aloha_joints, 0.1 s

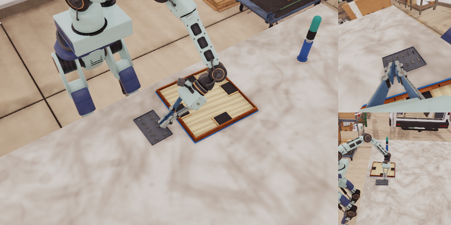R joints -35 68 -13 76 -30 72 -37, 520 49 43, -10 -78 -62, -99 13 0, 6. Torso joints 356. Base. Camera 1208 -375 1099, -53 34 -78, 56 83 -1
[-0.616, 1.187, -0.224, 1.330, -0.526, 1.251, -0.639, 0.05, 0.356, 0.000, 0.000, 0.000]

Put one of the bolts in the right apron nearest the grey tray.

[-0.562, 1.000, -0.183, 1.528, -0.465, 1.070, -0.673, 0.03, 0.355, 0.000, 0.000, 0.000]
